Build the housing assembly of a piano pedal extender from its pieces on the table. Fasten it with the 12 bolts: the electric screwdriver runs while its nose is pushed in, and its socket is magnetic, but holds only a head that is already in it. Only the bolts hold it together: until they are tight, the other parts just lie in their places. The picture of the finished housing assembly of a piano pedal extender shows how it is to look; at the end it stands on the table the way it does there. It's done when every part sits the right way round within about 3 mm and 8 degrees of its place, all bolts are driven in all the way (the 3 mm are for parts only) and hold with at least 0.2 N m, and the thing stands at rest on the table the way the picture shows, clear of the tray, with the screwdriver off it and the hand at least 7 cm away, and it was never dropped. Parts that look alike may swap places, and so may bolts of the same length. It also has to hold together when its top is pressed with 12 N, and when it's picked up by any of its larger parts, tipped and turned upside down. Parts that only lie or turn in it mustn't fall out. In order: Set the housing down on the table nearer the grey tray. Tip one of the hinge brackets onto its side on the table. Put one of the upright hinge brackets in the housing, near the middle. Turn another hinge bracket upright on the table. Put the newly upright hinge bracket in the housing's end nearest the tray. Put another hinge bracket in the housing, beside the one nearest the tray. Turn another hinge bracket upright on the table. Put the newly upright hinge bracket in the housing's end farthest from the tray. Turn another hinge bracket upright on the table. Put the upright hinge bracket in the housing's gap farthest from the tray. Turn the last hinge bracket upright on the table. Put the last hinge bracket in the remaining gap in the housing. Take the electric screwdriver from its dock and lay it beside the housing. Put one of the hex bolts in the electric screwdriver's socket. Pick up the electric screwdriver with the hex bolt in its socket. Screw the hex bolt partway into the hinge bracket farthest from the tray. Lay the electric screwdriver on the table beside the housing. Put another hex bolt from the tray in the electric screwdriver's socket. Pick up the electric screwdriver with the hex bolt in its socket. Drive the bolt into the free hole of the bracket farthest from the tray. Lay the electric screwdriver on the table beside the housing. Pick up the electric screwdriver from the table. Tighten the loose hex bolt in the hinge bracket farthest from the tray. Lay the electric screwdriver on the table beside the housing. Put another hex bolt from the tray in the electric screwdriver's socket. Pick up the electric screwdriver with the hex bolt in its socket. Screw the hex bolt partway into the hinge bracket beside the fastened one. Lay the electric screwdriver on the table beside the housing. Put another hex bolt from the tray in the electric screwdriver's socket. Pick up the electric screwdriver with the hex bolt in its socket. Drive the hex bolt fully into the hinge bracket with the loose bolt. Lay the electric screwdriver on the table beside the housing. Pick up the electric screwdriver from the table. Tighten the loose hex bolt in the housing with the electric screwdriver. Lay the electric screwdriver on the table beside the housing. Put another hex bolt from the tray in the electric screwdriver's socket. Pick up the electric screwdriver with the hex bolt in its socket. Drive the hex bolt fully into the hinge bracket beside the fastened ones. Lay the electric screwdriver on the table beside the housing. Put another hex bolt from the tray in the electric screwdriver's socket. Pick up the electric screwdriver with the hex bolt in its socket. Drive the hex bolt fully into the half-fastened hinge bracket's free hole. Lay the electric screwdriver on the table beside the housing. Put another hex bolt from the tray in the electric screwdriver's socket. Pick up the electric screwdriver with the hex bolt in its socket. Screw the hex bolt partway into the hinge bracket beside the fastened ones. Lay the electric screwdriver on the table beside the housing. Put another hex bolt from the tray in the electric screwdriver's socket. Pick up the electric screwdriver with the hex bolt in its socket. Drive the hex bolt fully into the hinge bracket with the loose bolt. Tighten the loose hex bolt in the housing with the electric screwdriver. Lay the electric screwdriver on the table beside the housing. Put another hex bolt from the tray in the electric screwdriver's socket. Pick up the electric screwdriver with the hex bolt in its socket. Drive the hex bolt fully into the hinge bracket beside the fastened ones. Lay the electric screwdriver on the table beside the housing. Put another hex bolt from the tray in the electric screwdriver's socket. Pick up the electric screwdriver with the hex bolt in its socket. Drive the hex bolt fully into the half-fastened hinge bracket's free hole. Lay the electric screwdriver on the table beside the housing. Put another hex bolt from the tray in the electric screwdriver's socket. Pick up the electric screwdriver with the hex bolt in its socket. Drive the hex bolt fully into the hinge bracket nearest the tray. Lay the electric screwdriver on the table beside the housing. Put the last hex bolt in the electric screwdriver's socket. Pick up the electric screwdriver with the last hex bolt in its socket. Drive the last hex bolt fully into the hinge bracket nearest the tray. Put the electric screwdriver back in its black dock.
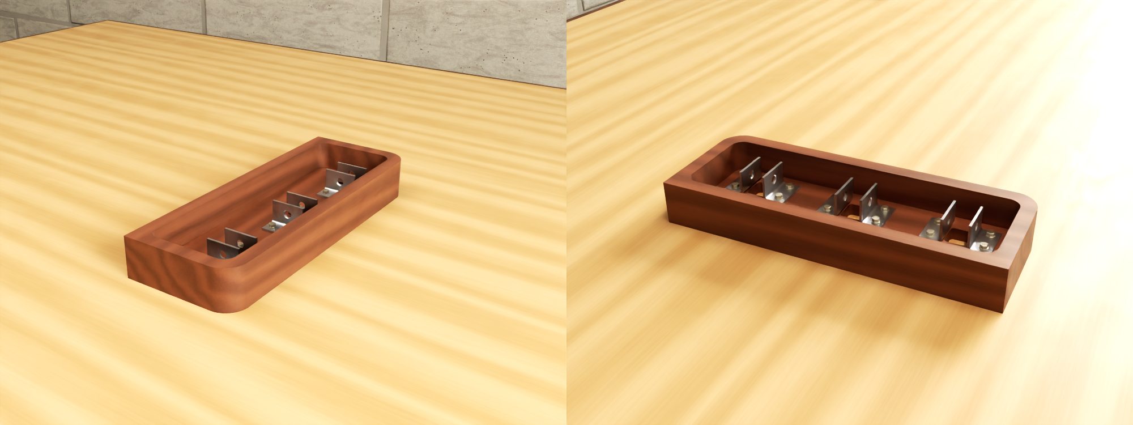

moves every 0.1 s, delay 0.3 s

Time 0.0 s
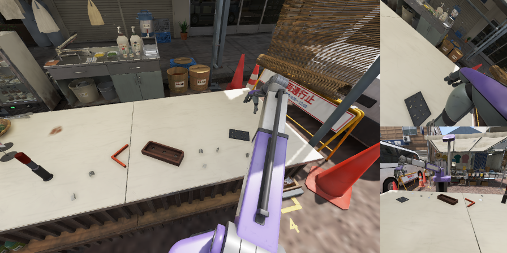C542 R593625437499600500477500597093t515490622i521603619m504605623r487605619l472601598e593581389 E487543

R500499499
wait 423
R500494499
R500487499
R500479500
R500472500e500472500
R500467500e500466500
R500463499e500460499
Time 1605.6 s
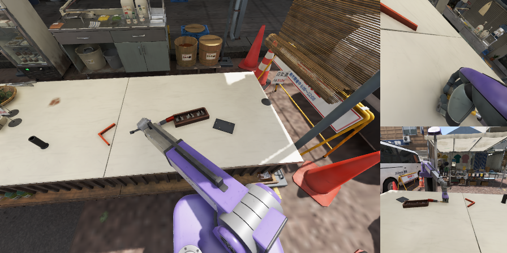C554 R418725402502600498462503592000t518538603i519559603m507533576r492530570l482531561e447666361 E495554

Rm500501503l500501502
Rm500501502r500500501
Rl500501502
hold
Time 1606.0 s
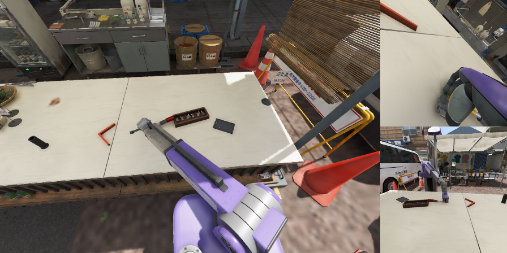C554 R418725402502600498462503592000t518536603i519560604m507535581r491531575l483531566e447666361 E495554

Ri499502501
hold
R501498500
R501496499
R501492499
R503486499501500501500t500499500i500499500m500500501l500500502
R507479500501500502500m500501502r500500501l500501502
R514475501501500502500m500501503r500501502l500501502
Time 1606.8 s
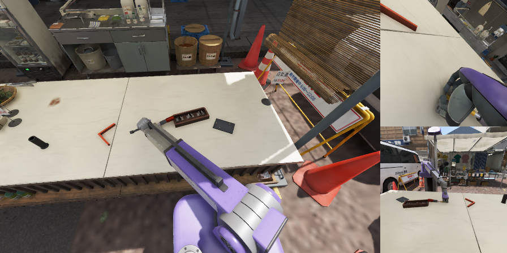C554 R418725402502600498462503592000t518536603i518562605m507535583r492531576l482531567e447666361 E495554

R520473502l500501502
R525475503
R525478504t499499501l500500502
R521484505
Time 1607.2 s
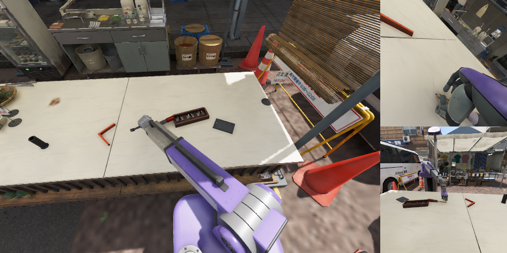C554 R421717403500600499462501592000t518536603i518561605m507536585r492531577l482532569e450660360 E495554

R515489505
hold
hold
hold
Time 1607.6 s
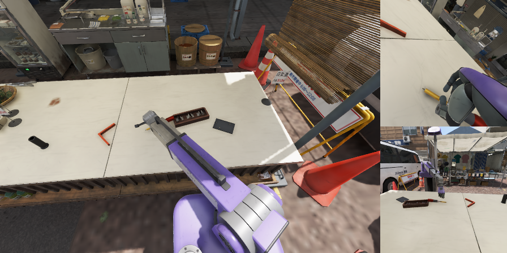C554 R429710404500600499462501592000t517535604i518561605m507536586r492532578l482532570e458653361 E495554

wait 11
Rt500498502i500502503m499501502
Rt501490509i498513512m499508514r499502509l500501502
Rt500474517i498528516m498526530r497515529l498506516
Rt500464516i502534512m497555534r496545542l492531533
Rt498466509i503527504m499555524r496561534l491555530
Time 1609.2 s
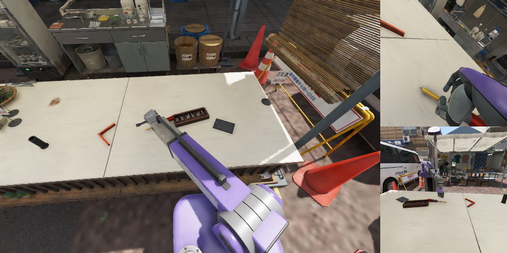C554 R430709405500600499462501592000t517534605i518562606m506536587r492532578l482532570e459652361 E495554

Rt498478502i504514499m500538509r498552516l490558514
Rt499489499i502508498m501521500r500535499l495540498
Rt499496499m500511498r501518496l500517494
Ri501503499m500507499l501508496
